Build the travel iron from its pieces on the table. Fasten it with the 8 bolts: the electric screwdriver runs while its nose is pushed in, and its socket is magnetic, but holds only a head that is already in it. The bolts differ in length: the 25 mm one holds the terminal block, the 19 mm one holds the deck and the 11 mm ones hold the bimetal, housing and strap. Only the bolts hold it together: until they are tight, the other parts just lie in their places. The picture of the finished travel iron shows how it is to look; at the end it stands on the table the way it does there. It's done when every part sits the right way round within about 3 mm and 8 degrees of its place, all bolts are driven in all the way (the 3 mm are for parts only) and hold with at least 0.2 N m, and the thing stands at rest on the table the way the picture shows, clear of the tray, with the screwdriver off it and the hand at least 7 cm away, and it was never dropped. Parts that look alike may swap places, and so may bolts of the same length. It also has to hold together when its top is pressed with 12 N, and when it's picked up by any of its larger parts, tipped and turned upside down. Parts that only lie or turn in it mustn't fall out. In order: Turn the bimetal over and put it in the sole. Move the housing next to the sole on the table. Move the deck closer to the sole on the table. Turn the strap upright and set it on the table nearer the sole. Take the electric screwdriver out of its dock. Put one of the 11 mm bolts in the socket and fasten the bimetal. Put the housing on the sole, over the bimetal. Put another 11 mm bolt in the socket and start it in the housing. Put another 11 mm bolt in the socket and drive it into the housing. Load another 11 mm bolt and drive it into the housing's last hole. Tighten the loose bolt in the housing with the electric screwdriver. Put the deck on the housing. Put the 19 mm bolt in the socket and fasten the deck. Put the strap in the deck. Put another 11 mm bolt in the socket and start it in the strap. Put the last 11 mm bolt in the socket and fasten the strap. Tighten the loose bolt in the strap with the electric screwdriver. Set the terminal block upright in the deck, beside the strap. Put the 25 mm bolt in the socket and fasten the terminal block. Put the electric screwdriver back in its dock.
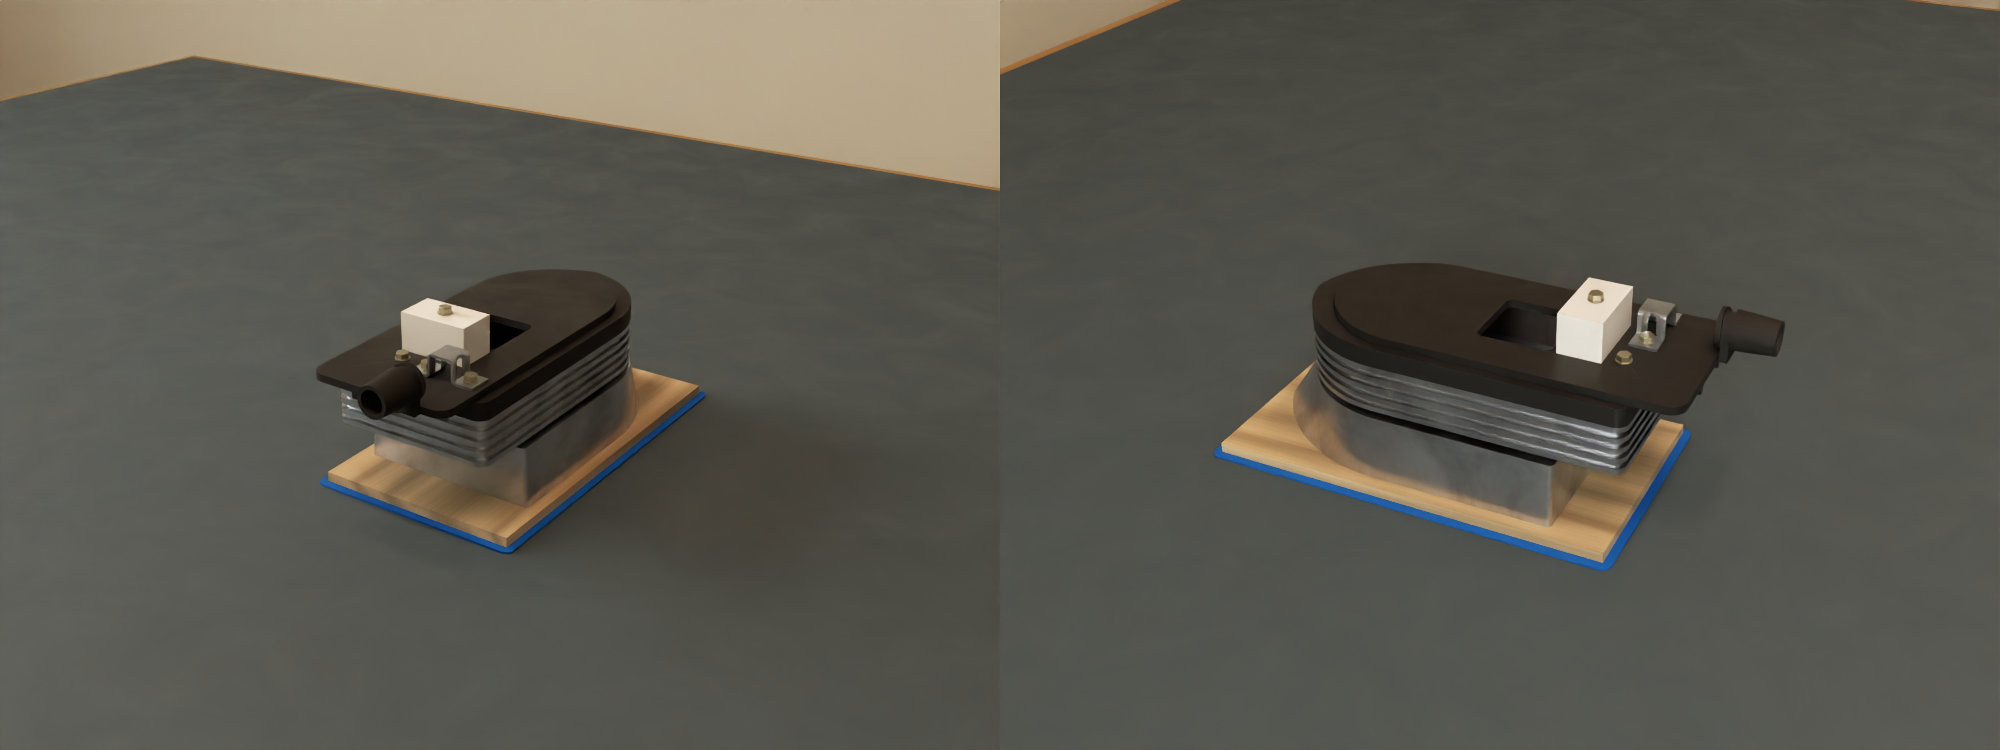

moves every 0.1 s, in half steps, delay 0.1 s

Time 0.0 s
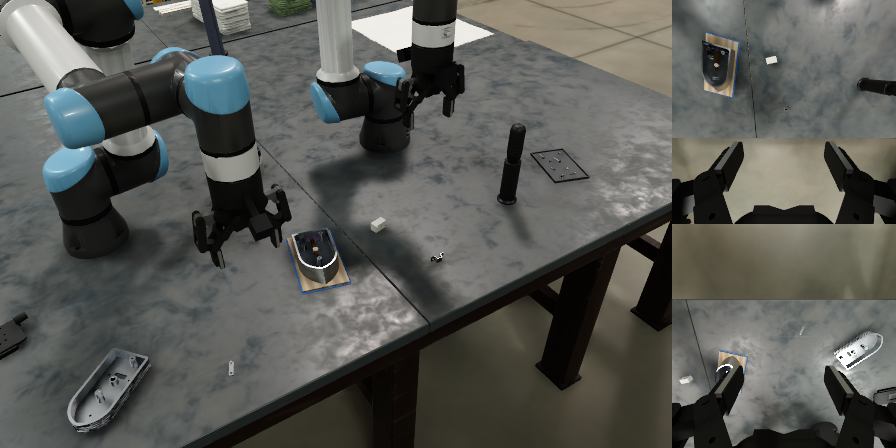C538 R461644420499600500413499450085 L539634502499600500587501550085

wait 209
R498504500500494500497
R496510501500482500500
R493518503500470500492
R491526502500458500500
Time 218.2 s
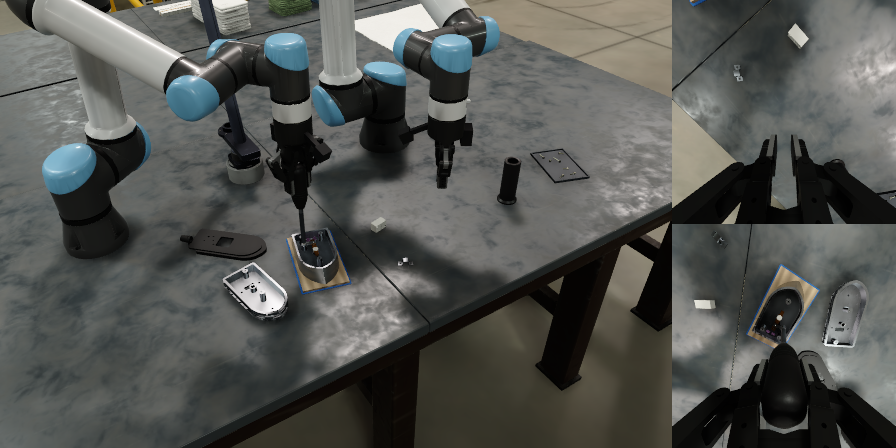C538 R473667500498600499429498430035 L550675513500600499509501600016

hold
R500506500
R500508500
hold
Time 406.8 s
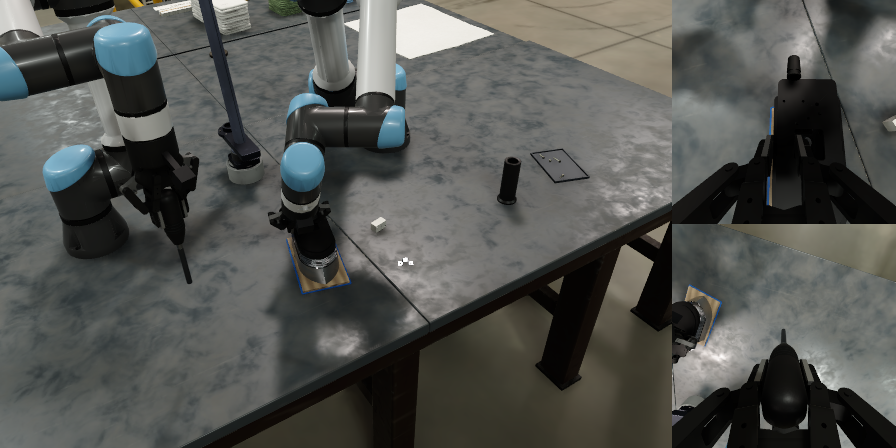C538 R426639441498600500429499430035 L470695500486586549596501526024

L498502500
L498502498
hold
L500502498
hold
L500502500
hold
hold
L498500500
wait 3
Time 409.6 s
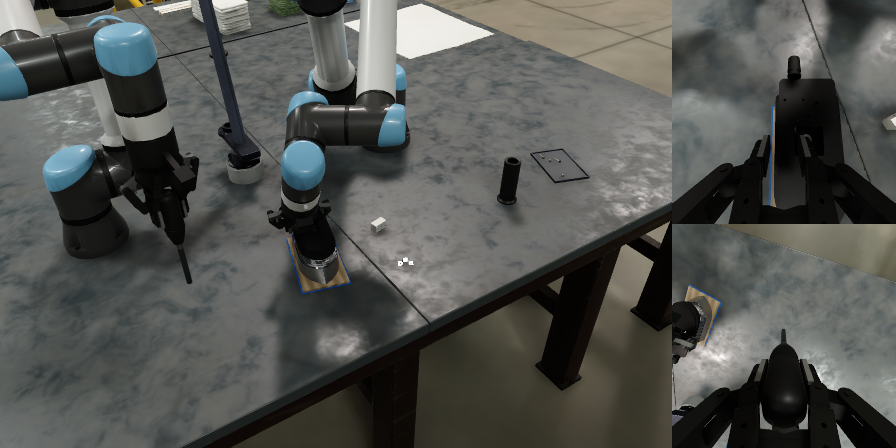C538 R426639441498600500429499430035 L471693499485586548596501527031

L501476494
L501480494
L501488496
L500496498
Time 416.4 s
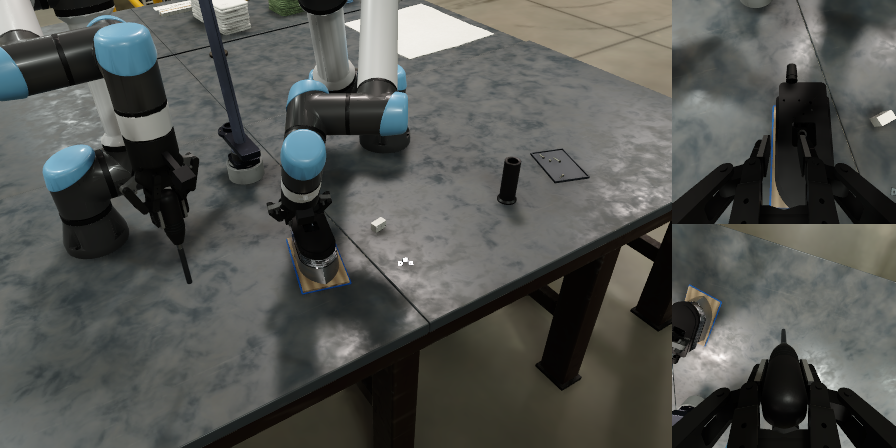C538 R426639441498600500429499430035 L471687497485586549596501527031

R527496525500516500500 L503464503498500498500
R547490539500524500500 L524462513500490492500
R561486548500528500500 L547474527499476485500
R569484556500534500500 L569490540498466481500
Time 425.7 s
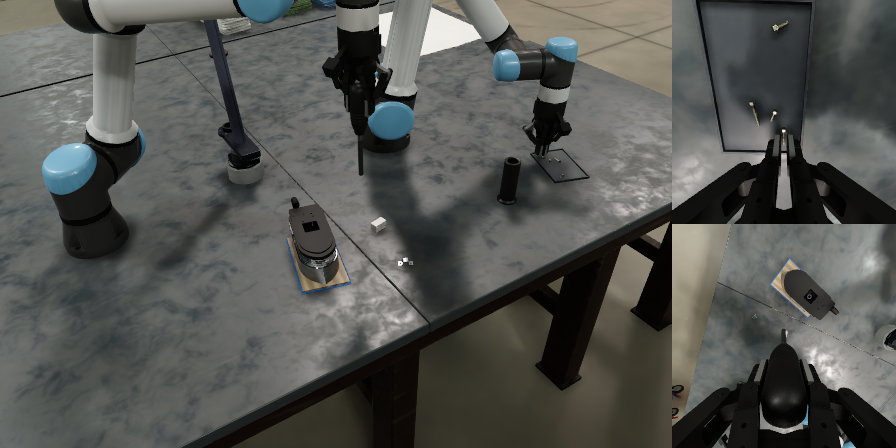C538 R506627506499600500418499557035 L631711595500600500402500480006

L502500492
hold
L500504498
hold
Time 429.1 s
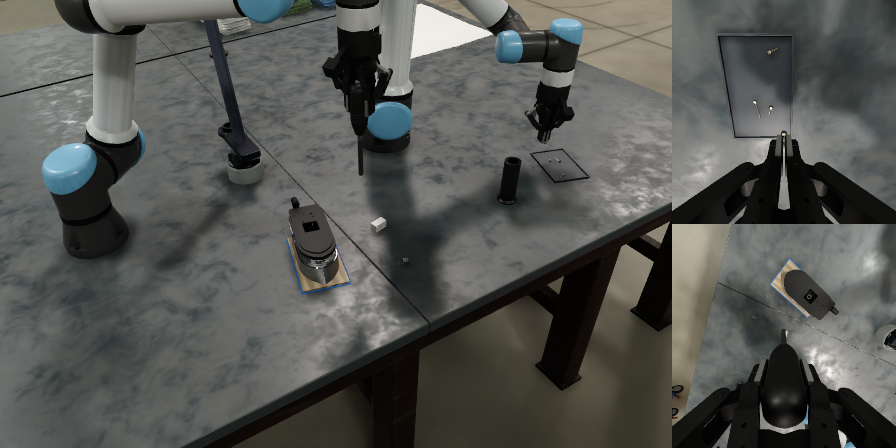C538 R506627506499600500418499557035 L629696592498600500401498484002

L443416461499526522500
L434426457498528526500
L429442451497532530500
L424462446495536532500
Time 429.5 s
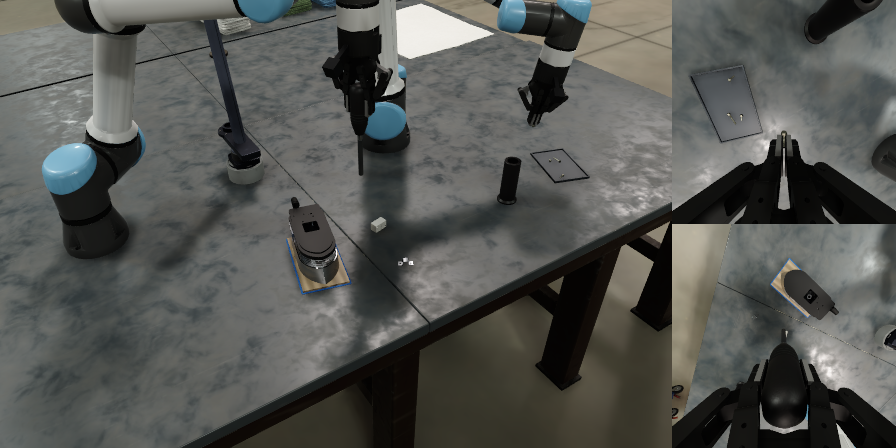C538 R506627506499600500418499557035 L616679583483598501402483503002

L417480440490536535500
L416492436488536536500
L417496432486538536500
L421496433484536535500
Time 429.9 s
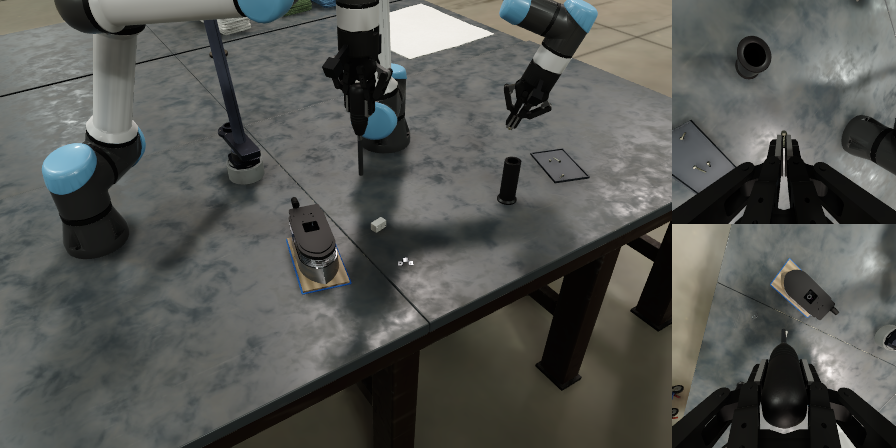C538 R506627506499600500418499557035 L598675569460592503413461532002

L420496435482534537500
L418498437482532537500
L416500434478530536500
L415502432476530536500
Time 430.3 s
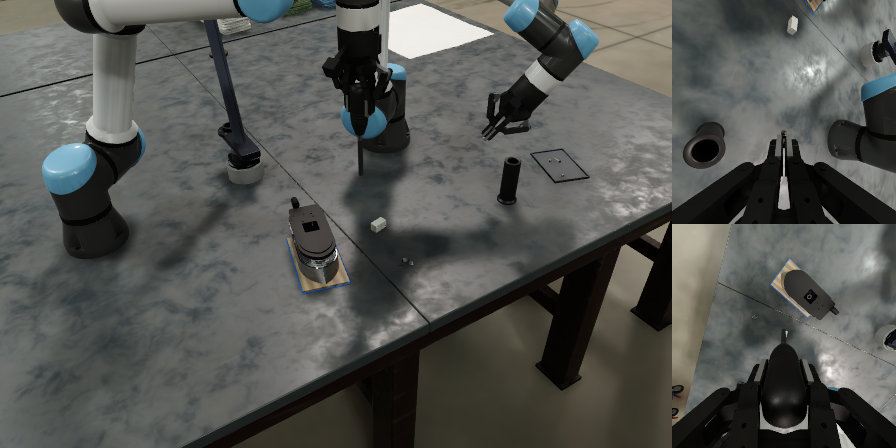C538 R506627506499600500418499557035 L578674553437578505440448561002

L415500432476528536500
L412498433473526537500
L412498435471524539500
L414496436469522536500
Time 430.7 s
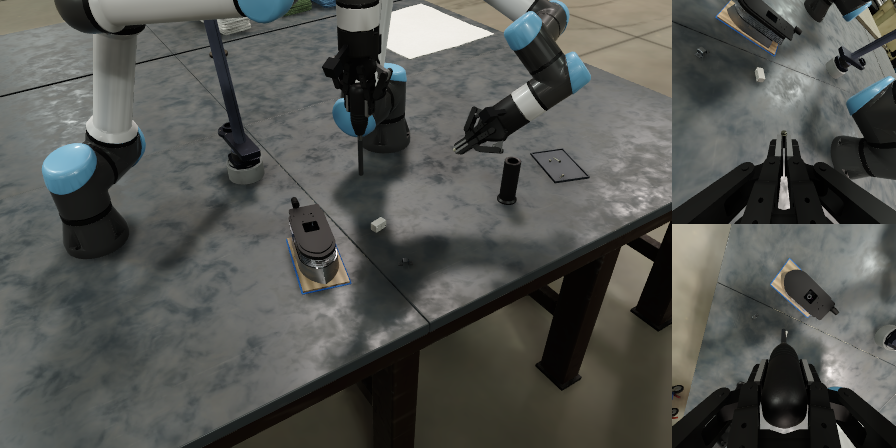C538 R506627506499600500418499557035 L559674539420560507469450581002

L414498438467520536500
L414500438467518538500
L416506436467514538500
L418512435465512537500
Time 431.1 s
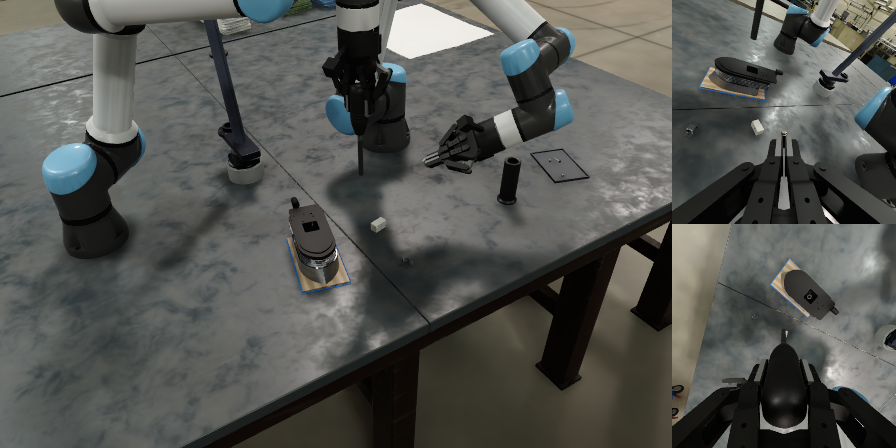C538 R506627506499600500418499557035 L543674527410542508491464593002

L419524439465510535500
R500502500 L420536443468508534500
R500516502 L427552449470506532500
R500528502 L436556457474504527500
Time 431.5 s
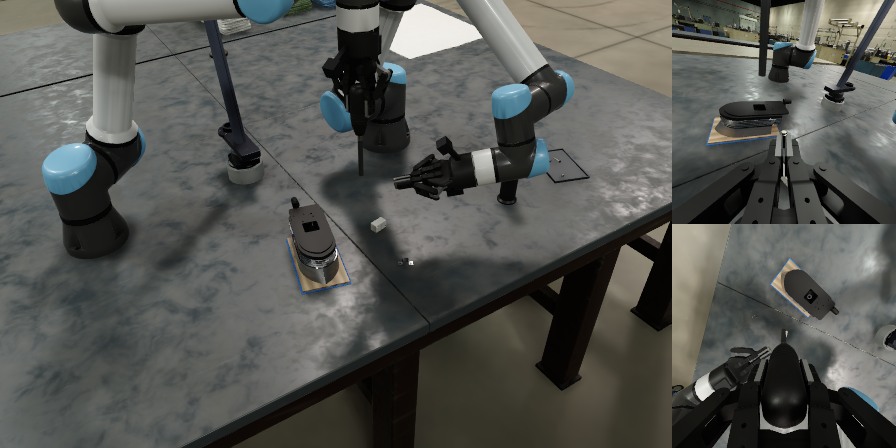C538 R506628506499600500418499557035 L526680514403521509506487599002

R500532500 L436544467482500518500
R502532498 L439524480490498510500
R500534498 L450508493
R500534498 L463500500498500502500
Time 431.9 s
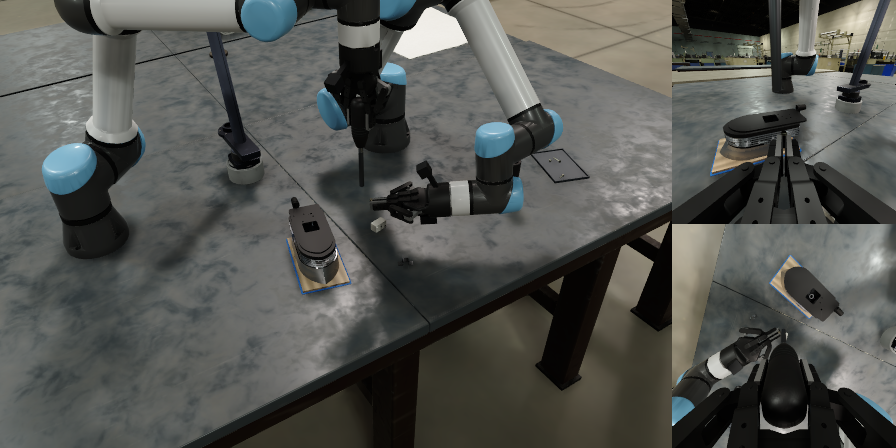C538 R506636506498600500418499557035 L511687508401510508508500600002

R500528500
R500524502 L496500499
hold
hold
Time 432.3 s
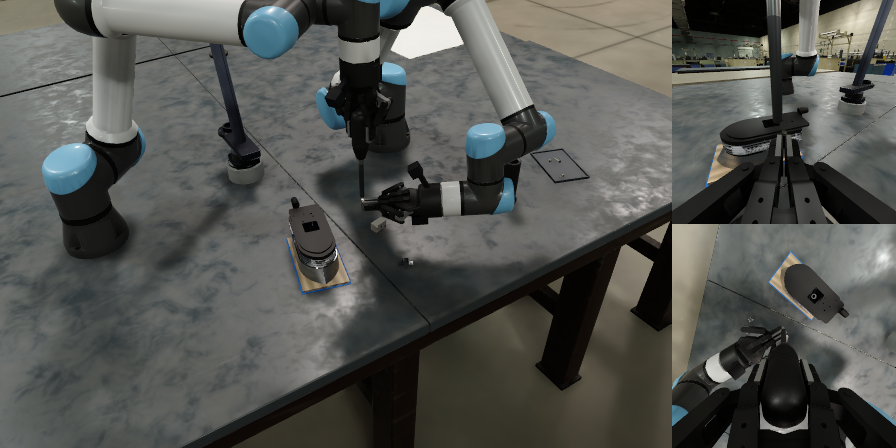C538 R506642506499600500418499557035 L509687508401510508508501600002

R500496500
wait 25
R502502502
R504510509
R504514509
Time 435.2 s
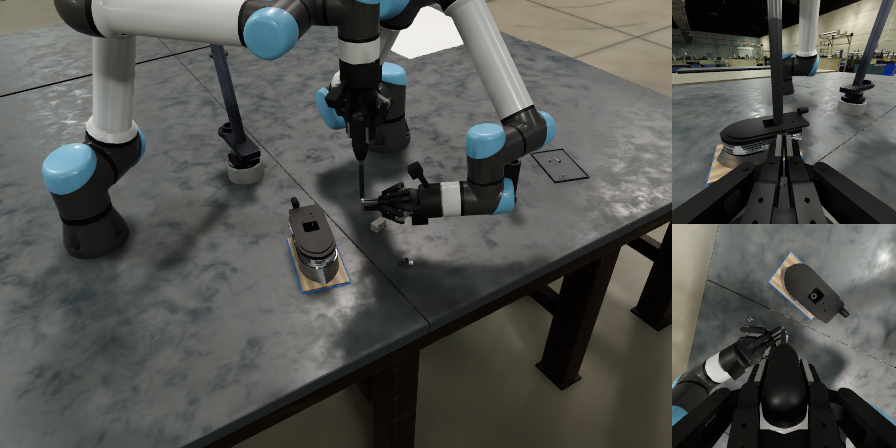C538 R506642506499600500418499557035 L509687508401510508508501600002

R503512505
R501508504
hold
R499502504
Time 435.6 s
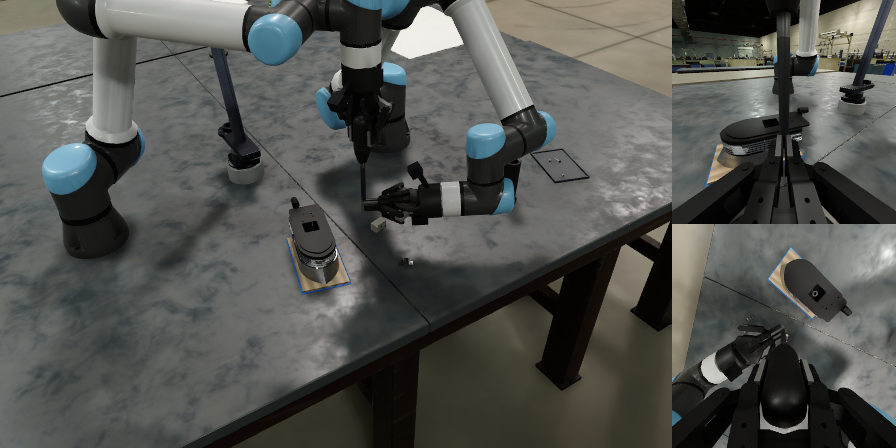C538 R507644508499600500418499557035 L509687508401510508508501600002

R495502503
R496502501
R497500497
R497502493
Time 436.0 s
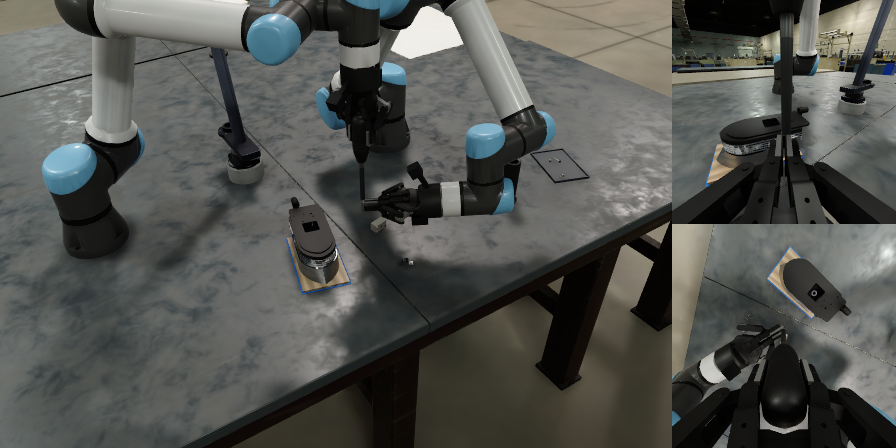C538 R506645508499600500418499557035 L509687508401510508508501600002

R499502494
R503502495 L500498502
R505500497
R504498499500494500500
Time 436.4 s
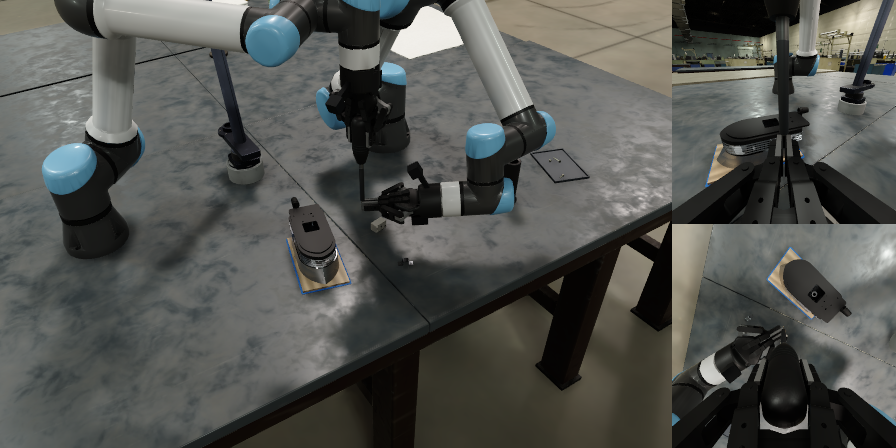C538 R506645507499600501418498557035 L509687508401510508508501600002

R505498503498486498500 L500500500500500500500
R503498505498470498500
R501498504498452498500
R500498502500440498500
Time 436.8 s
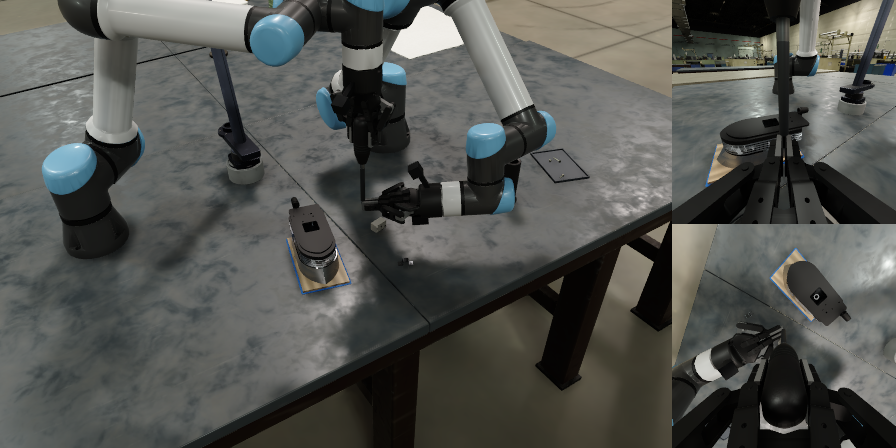C538 R507645508498600500412498547035 L509687508401510508508501600002

R498498500500436498500
R498498500502436498500
R500498500502438498500
R502498500500438500500
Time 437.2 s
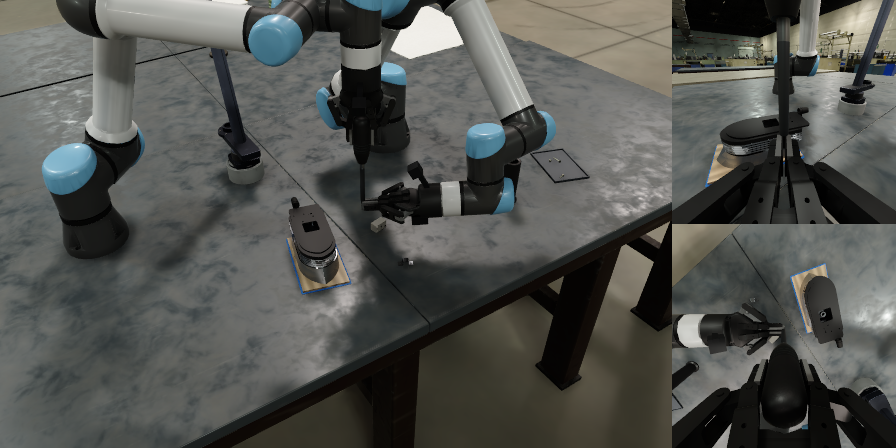C538 R507645508498600500400498501035 L509687508401510508508501600002

R502496500500436500500
R500496500500436498500
R500496500500438498500
R500498500500440500500
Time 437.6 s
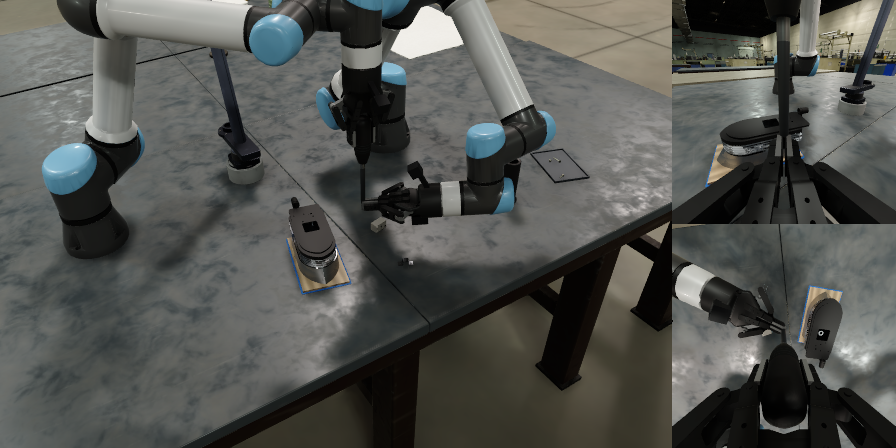C538 R507645508498600499411498454035 L509687508401510508508501600002

R500498500500446500500
R500500500500466500500
R500500500500498500500
R500500500500516500500
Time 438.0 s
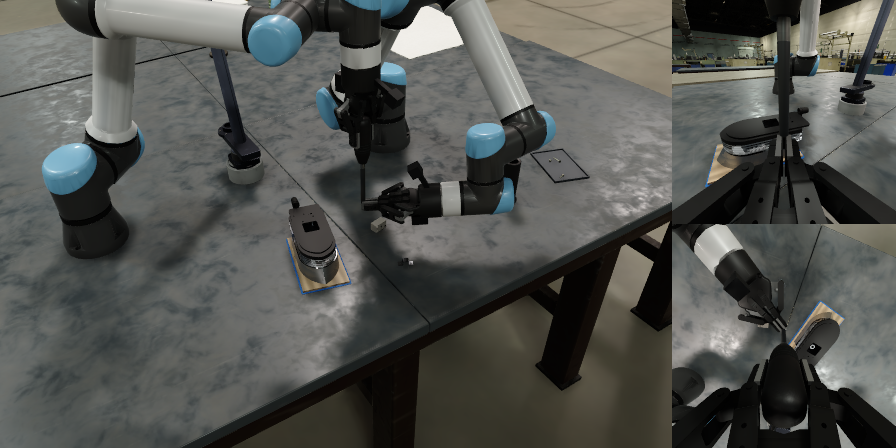C538 R507645508499600499434498425035 L509687508401510508508501600002

hold
R500498500
hold
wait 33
L500500500500500500514
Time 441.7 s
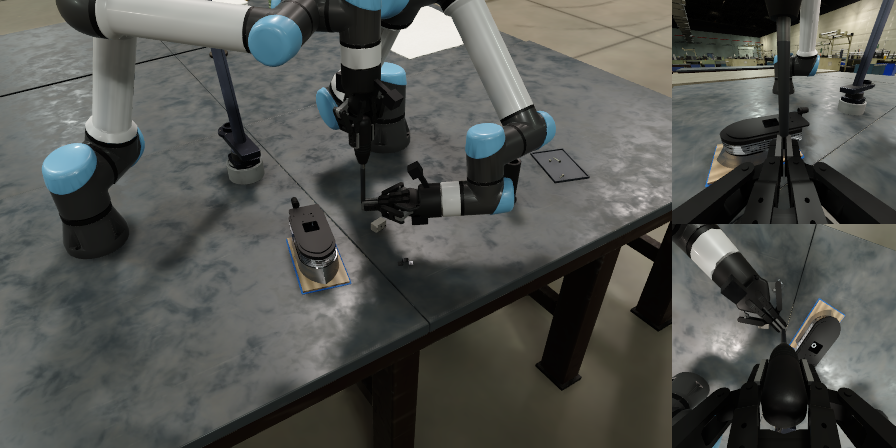C538 R507645508499600499429498429035 L509687508401510508508501600002

L500500500500500500510
hold
hold
hold
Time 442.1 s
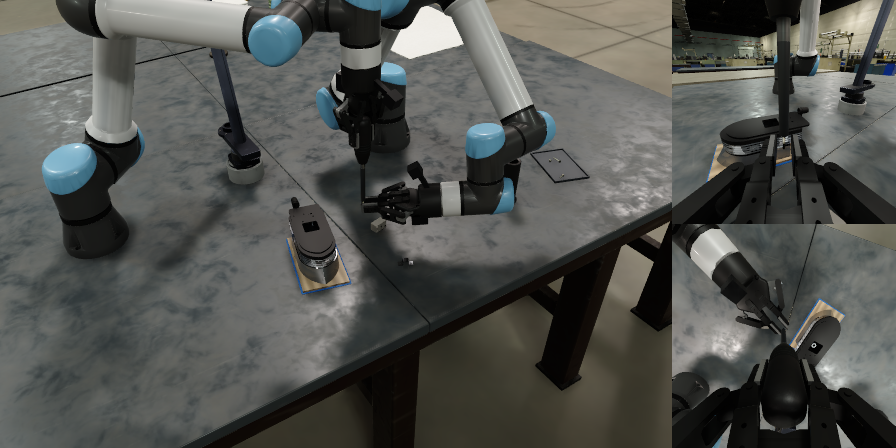C538 R507645508499600499429498429035 L509687508401510508508501600016

hold
R500492500 L506500499
R498476502 L525498499
R489468504 L544498497500500498500
R467478509 L555500492499500494500
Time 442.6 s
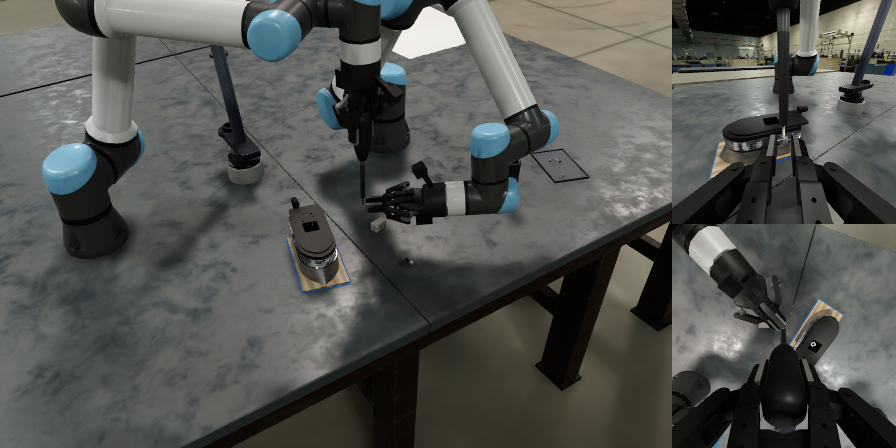C538 R506642508499600499429499429035 L513687508401510508508501600016

R447494515 L553504485500500484504
R430502521 L540508478499500467500
R417508524 L529510472498498452497
R415508522 L525510471498498446500
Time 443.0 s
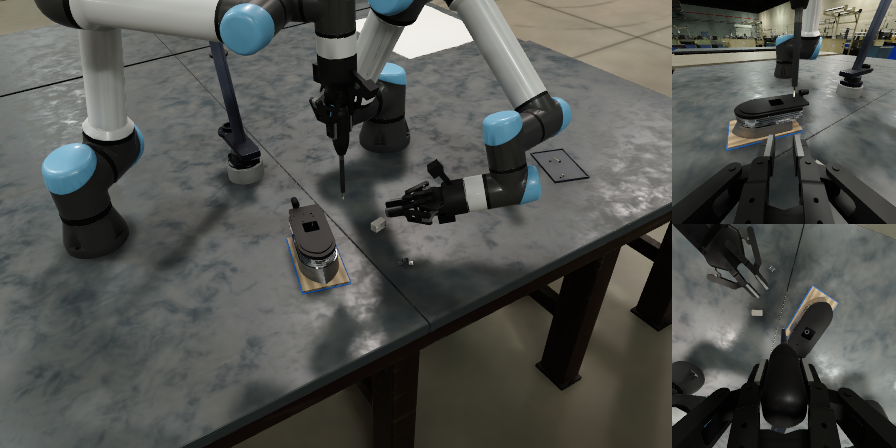C538 R491642512499600499429499429035 L524689503405532507508499600018

R420512517 L523510468497496442500
R438520511 L522512468497496440500
R460528505 L521512470497496440500
R484530500 L523510470495494439500
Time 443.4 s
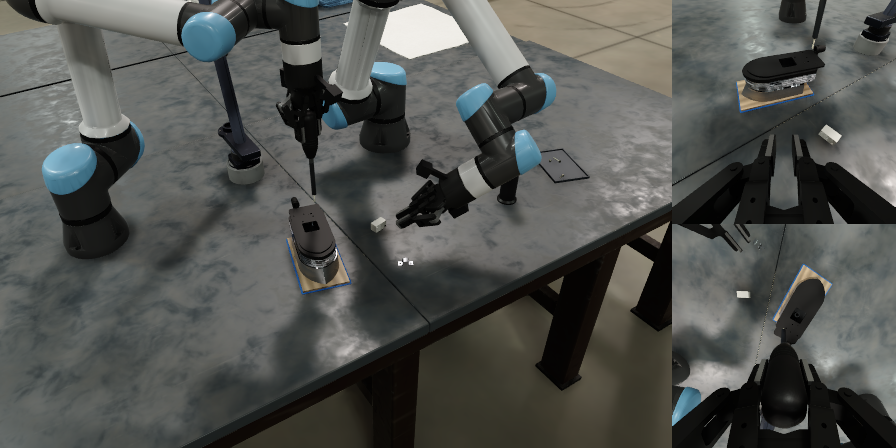C538 R478646515499600499429499429035 L529691497423564506506498600018

R496524499 L523512472495494441503
R500512500 L520514474494494443500
L513522476494496452500
L502538484497496469500
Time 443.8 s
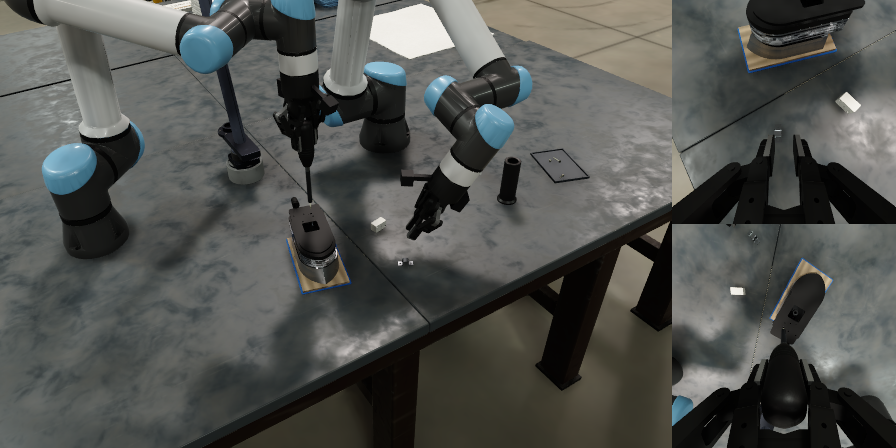C538 R477650515499600499429498429035 L533694491455589501501500600021

L493550492498498481500
L490546498
L492530498
L496514499
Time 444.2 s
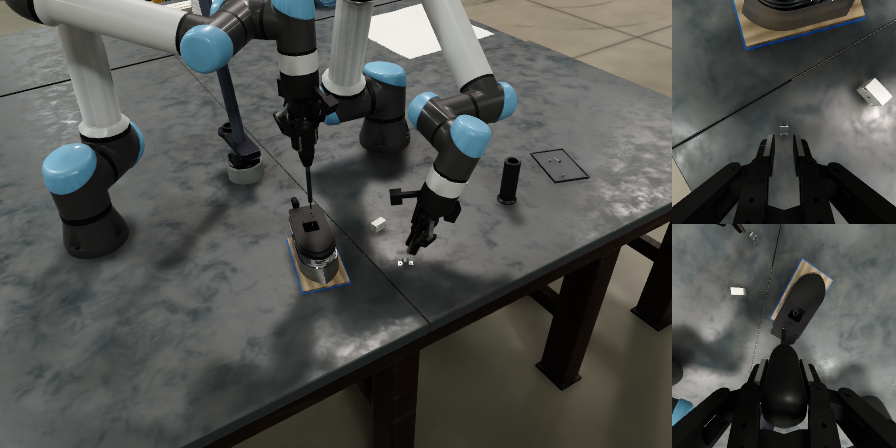C538 R477650515499600499429498429035 L532703490465594500500500600021

hold
hold
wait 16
R500500500
R500504500
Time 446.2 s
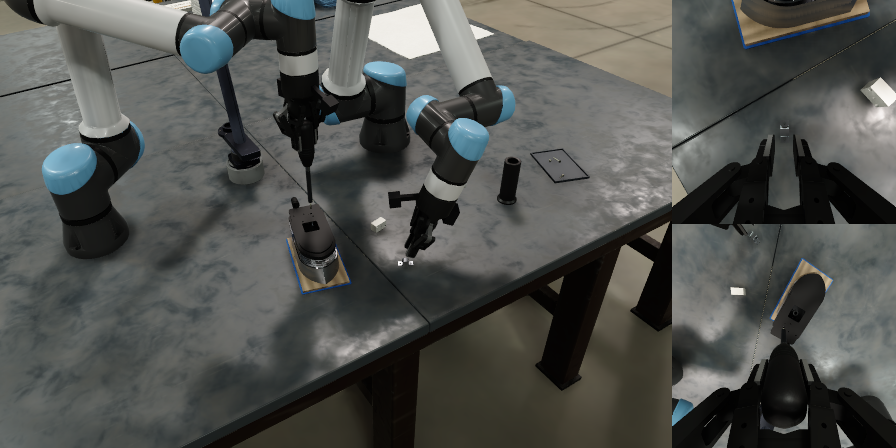C538 R477650515499600499429498429035 L532704489465594500500501600021

R498508502
R498508502
R498508502
R498508500
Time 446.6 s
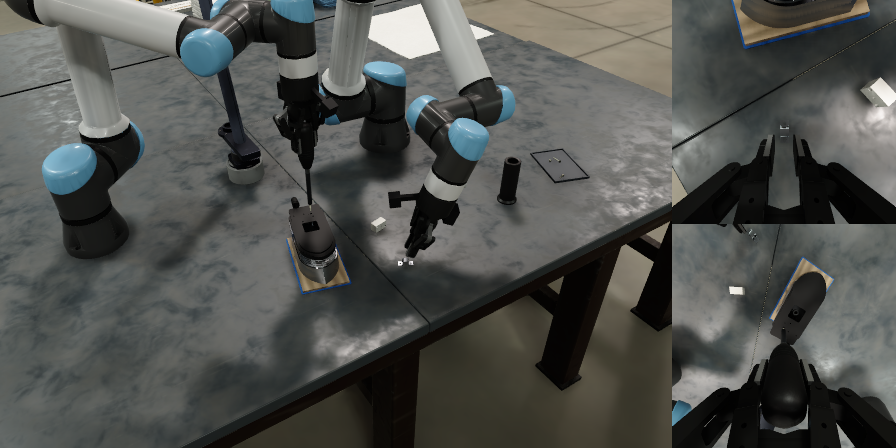C538 R477652515499600499429498429035 L532704489465594500500501600021

R500508500
R500508498
R500508498
R500508500
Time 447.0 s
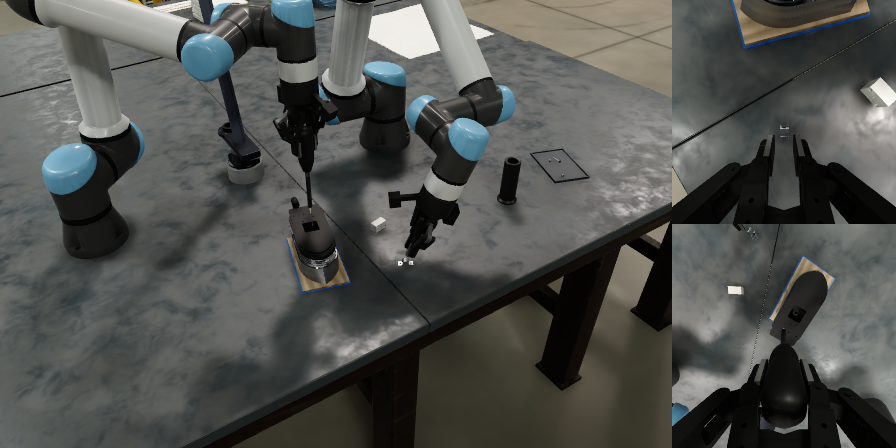C538 R477654515499600499429498429035 L532704489465594500500501600021

R500508500
R498506500
R498506500
R500506500
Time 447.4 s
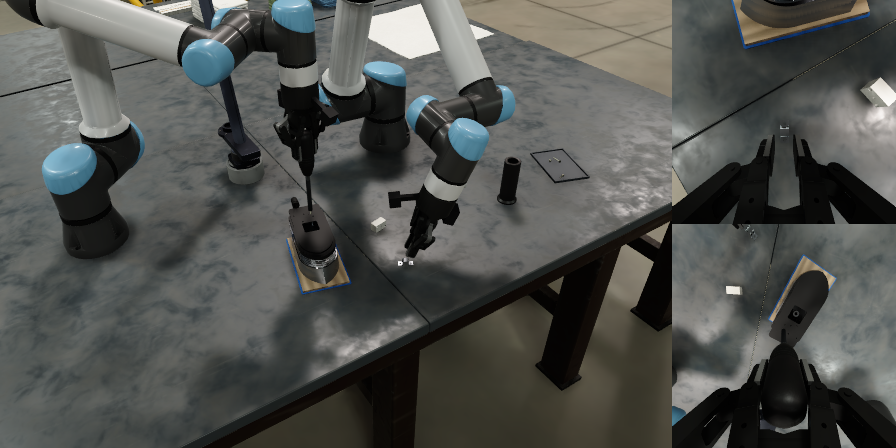C538 R476656515499600499429498429035 L532704489465594500500501600021

R502506500
R500498500
hold
hold
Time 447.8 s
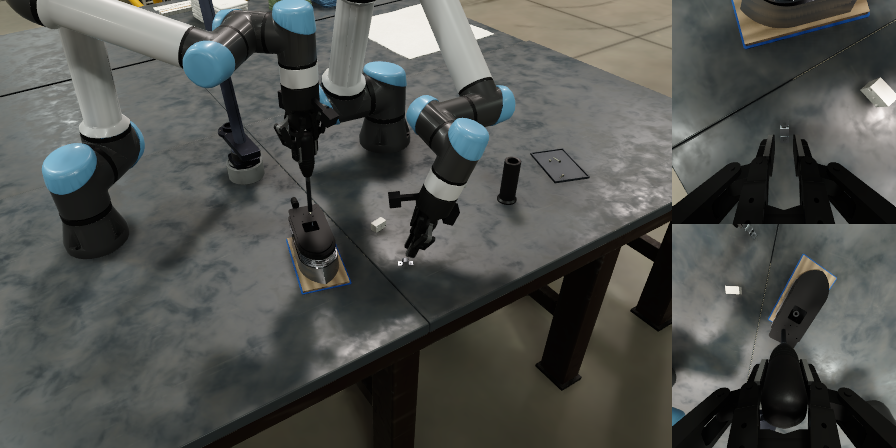C538 R476656515498600499429498429035 L532704489465594500500501600021

hold
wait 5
R500500500
R502502498
R504504499
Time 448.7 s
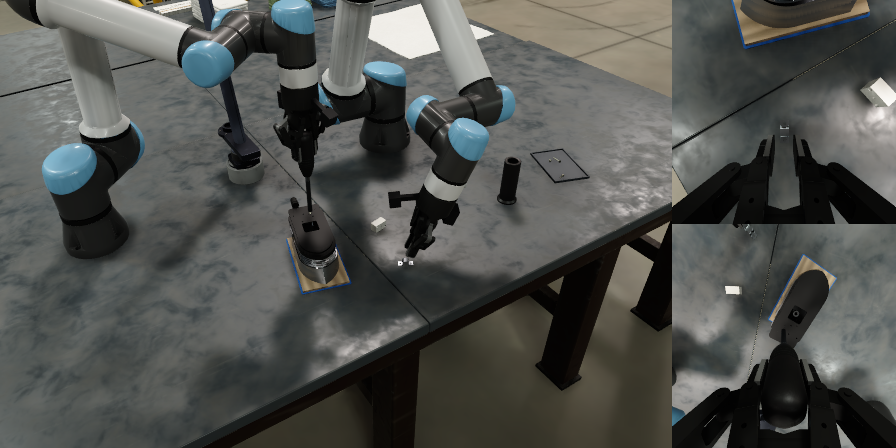C538 R476656515499600499429498429035 L532704489465594500500501600021

R504504501
R503504505
R501502506
R497502503
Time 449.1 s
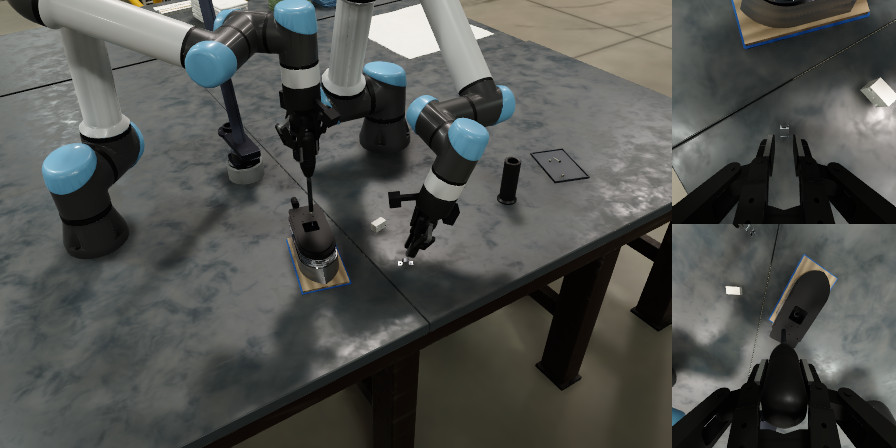C538 R477657515498600499429498429035 L532704489465594500500501600021

R495502503
R494502501
R495502497
R497502495
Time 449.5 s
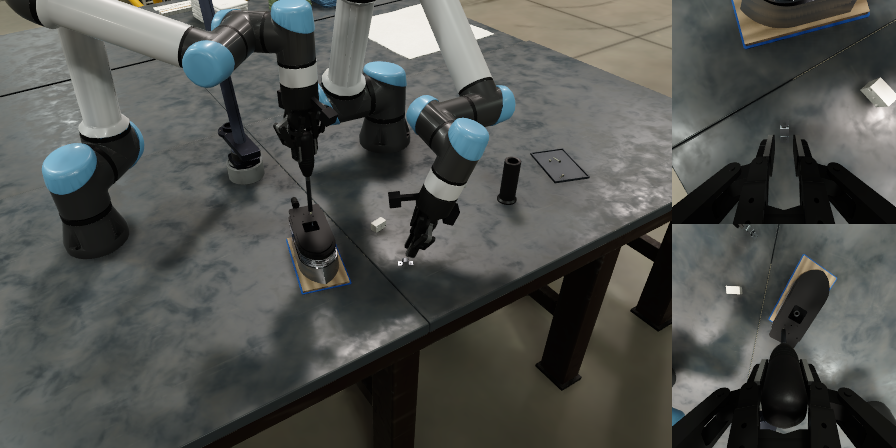C538 R476656516499600498429498429035 L532704489465594500500501600021

R499502494
R501502496
R503502497
R504502499
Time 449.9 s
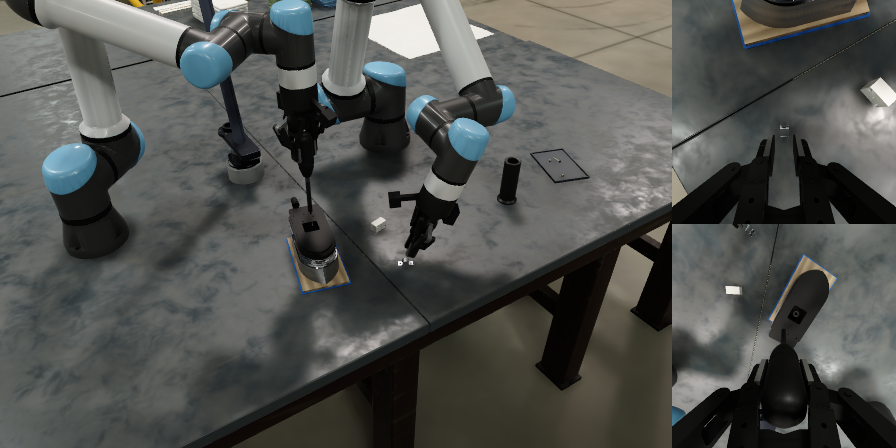C538 R476656515499600500429499429035 L532704489465594500500501600021

R503502503
hold
R498502502
hold
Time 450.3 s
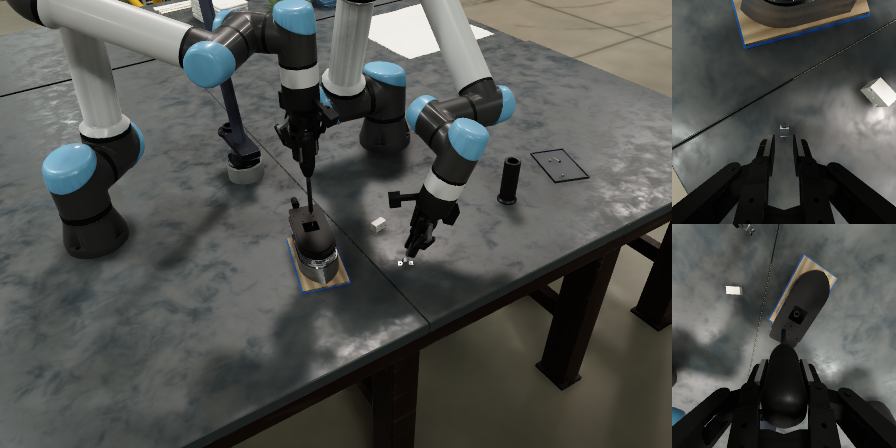C538 R477656515499600499429499429035 L532704489465594500500501600021

hold
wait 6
R500506500
R500508500
hold
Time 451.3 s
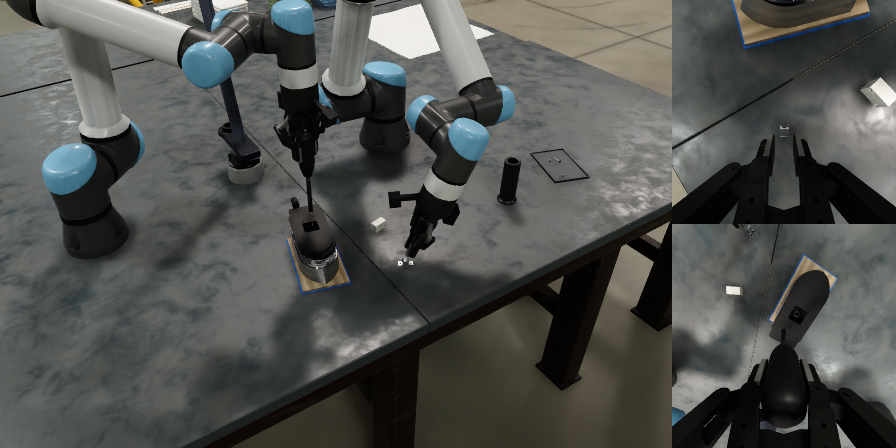C538 R477657515499600499429499429035 L532704489465594500500501600021

R500506500
R500508500
hold
hold
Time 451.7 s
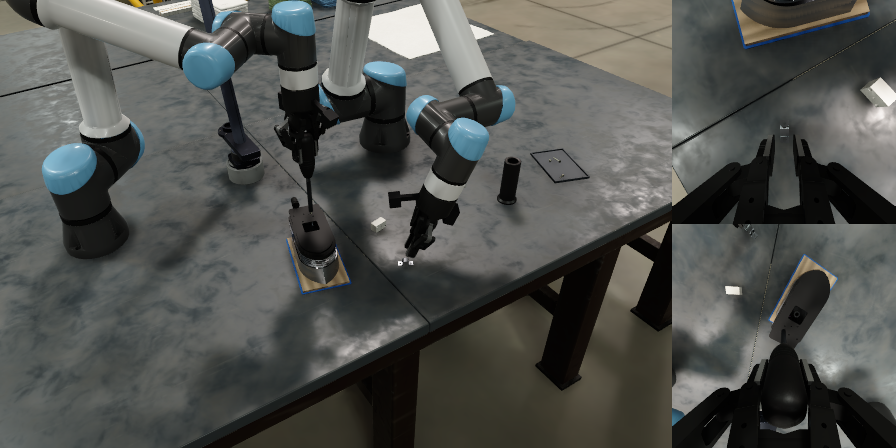C538 R477657515499600499429499429035 L532704489465594500500501600021

R500508500
hold
hold
R500508500
